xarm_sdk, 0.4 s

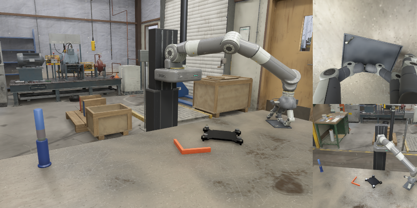R 625 395 9, -5 3 -100, -87 49 5, 2, tips 0 -14 158, 30 114 166, 0 11 160, -30 119 162. Base. Camera 1328 -952 426, -83 52 -22, 53 85 0
arm.set_servo_cartesian([624.7, 394.6, 8.7, 176.9, 0.1, -119.3])
arm.set_gripper_position(11)
arm.move_thumb(0.0, -13.8, 157.7)
arm.move_index(30.3, 113.7, 166.2)
arm.move_middle(0.0, 11.4, 159.7)
arm.move_ring(-30.3, 118.6, 162.4)
base.move(0.0, 0.0, 0.0)

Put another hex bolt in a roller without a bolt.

arm.set_servo_cartesian([624.1, 393.5, 22.9, 176.9, 0.1, -119.3])
arm.set_gripper_position(0)
arm.move_thumb(0.0, -11.8, 156.7)
arm.move_index(30.3, 115.7, 164.2)
arm.move_middle(0.0, 8.4, 158.7)
arm.move_ring(-30.3, 115.6, 164.4)
